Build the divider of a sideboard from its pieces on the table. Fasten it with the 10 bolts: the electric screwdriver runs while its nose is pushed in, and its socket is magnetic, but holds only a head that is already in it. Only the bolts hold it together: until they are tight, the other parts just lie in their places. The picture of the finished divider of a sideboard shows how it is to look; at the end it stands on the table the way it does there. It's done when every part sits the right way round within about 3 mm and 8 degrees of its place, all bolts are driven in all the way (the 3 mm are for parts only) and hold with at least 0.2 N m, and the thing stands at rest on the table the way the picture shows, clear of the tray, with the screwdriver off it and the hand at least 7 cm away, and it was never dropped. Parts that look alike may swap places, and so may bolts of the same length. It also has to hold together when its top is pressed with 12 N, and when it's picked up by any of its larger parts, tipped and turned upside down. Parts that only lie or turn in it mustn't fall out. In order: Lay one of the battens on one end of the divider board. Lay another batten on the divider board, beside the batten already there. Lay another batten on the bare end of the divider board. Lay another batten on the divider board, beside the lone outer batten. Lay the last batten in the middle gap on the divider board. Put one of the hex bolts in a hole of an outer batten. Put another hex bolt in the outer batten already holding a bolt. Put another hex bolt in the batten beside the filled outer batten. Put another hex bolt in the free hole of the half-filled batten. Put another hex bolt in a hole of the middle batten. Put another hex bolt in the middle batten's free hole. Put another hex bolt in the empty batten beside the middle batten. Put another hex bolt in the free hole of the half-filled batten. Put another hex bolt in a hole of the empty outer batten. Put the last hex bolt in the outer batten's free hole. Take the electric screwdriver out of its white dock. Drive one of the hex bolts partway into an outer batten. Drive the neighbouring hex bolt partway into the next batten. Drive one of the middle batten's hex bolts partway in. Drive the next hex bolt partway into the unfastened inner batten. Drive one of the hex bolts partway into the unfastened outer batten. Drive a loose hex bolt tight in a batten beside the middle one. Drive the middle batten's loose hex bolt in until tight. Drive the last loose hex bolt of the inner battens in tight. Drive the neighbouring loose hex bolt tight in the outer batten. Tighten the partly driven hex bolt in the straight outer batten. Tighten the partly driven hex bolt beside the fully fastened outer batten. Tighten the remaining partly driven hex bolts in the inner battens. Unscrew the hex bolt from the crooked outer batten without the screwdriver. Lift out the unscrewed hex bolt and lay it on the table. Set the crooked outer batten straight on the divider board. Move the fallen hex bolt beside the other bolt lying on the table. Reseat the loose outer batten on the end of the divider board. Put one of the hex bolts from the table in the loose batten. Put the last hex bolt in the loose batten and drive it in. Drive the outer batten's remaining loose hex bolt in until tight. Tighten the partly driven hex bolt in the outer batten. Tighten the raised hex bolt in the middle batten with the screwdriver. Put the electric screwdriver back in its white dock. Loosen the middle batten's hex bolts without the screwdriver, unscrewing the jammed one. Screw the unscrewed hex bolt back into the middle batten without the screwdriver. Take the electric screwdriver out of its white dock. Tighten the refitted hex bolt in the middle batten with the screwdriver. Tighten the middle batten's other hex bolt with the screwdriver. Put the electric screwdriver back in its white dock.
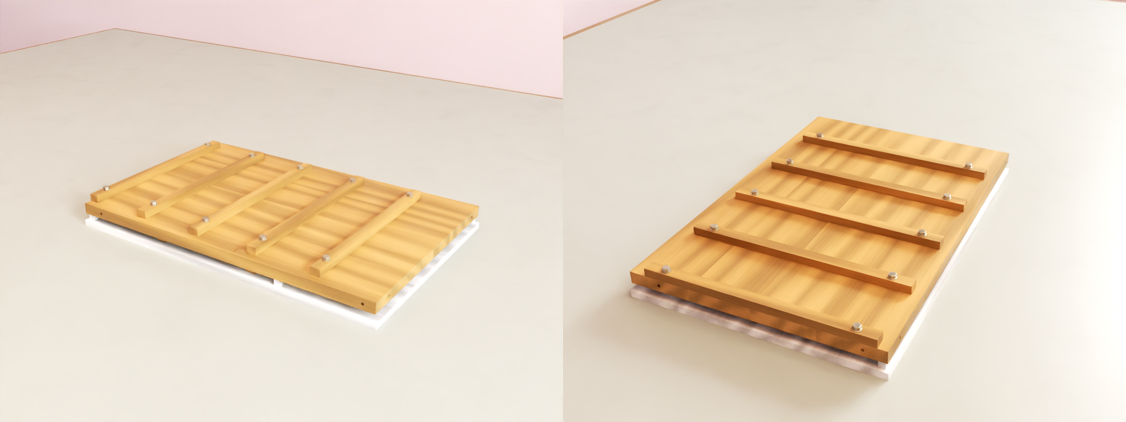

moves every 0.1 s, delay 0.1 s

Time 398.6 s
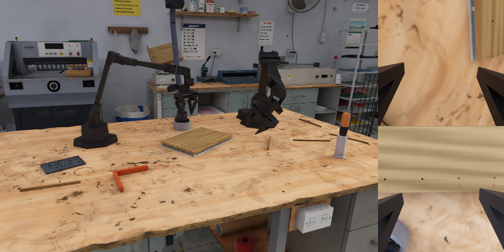C517 R501591584499600500436499423066 L583604558456586525441452565063

R513494517 L562508477505464508507
L560505475503466508500
L549503478501472506500
L535500481499481504500
R505493502 L519497486498489502500
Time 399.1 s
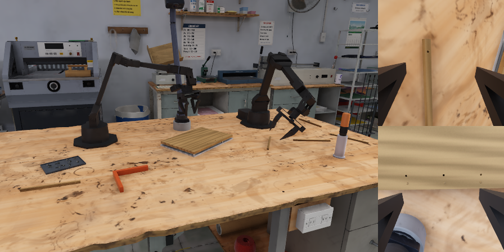C517 R503591588500600501435500424066 L604607552442581509425443533060

hold
L502495493498498501500
hold
hold
hold
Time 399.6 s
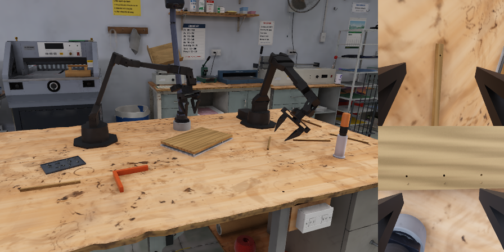C517 R503591588500600501435501424066 L607608550440580505424442529060

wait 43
L500494498498499499503
L499491500498499497500
L498492505499500491487
L497494512500500482500
L495497519499501473483
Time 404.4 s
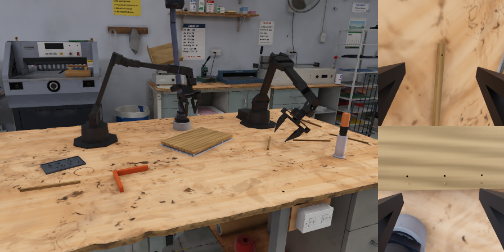C517 R503591588500600501435501424066 L607608550442581506422443527057

L494500524498503467500
L493502526495505465489
L493502526492507465500
L494503523490508469493
L495505518489509475500
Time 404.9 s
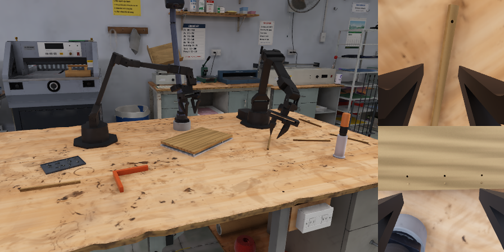C517 R503591588500600501435501424066 L605612561480598508407479529030

L497510513491508482500
L498516508494506490500
L500517504497504495500
L500514501
L500512500
